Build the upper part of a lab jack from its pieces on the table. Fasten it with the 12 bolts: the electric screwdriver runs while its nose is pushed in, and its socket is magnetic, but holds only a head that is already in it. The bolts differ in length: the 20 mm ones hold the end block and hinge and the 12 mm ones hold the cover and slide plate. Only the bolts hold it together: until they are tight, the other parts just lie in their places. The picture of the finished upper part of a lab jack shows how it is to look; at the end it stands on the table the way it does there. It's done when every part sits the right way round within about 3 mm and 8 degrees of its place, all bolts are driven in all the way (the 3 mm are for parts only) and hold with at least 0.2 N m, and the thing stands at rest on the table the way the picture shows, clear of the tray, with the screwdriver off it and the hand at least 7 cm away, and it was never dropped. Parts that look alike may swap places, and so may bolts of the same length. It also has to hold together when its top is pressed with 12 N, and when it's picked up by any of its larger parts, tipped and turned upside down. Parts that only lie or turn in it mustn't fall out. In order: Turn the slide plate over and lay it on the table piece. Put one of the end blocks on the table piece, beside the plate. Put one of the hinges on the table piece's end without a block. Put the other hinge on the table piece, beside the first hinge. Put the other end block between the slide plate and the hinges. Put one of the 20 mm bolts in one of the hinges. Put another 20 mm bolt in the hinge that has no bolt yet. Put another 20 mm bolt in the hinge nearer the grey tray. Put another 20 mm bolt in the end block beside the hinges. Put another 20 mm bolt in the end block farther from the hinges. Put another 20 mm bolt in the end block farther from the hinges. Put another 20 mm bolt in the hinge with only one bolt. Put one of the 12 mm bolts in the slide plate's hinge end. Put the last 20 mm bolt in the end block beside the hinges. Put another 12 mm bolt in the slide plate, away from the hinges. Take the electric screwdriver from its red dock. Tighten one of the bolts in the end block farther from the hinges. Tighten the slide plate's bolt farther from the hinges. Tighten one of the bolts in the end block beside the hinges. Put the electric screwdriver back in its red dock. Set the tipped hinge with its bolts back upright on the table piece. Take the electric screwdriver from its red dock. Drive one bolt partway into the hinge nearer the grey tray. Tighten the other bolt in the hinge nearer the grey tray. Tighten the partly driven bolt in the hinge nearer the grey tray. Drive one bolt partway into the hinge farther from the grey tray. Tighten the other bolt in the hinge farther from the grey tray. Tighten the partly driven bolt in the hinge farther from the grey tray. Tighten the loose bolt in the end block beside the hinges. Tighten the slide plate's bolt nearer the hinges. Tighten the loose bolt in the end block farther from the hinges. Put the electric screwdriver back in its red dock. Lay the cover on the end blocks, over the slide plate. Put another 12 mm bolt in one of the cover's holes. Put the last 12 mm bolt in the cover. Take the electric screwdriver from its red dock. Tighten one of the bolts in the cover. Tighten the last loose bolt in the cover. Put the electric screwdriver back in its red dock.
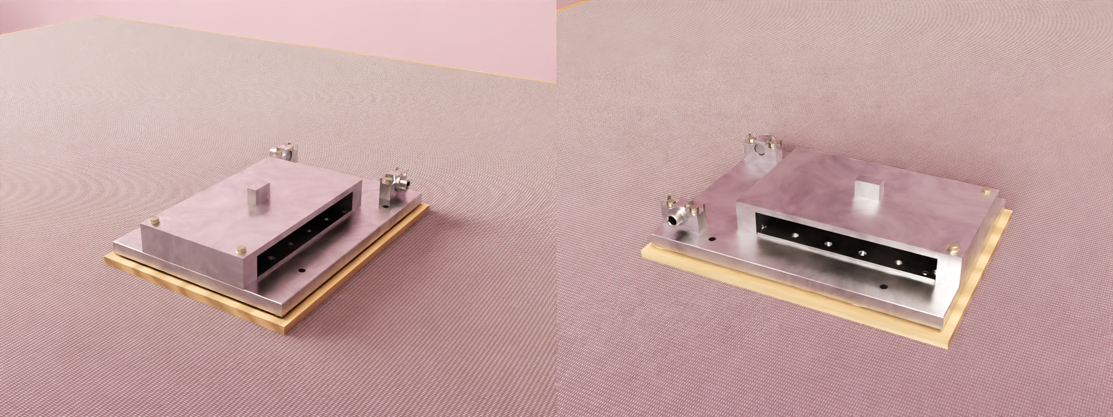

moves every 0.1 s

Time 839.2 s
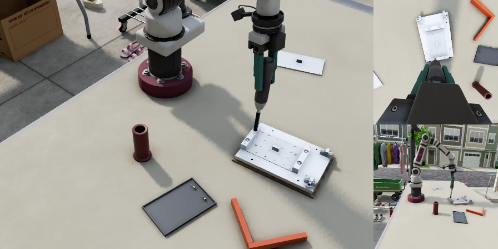C543 R547658453508599489425499434033

R500489500
R500484500
R500479499
R499472499
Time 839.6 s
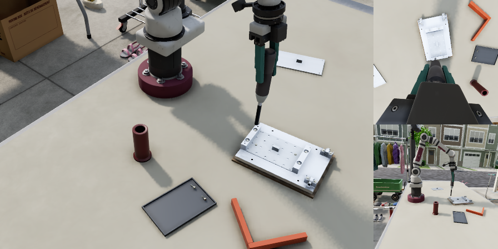C543 R547651453509599489425499434033

R492466496
R481464491
R470467486
R462474484
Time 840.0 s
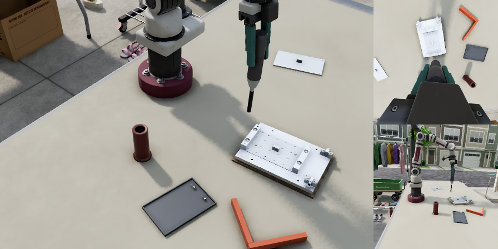C543 R540638450509599490425500434033

R457479484
R455484485
R454487485
R453489486
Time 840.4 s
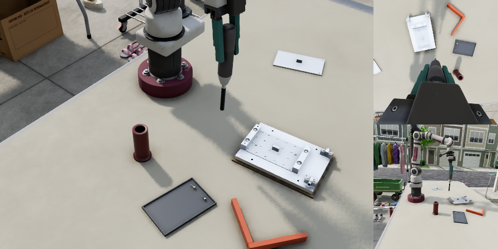C543 R519630443510599489425501434033

R452491487
R451494489
R450496491
R449499493
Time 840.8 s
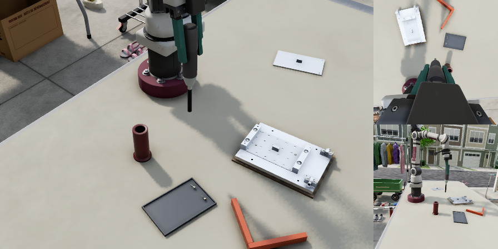C543 R499628439511599489425501434033

R448502495
R449505497
R452509498
R455513498
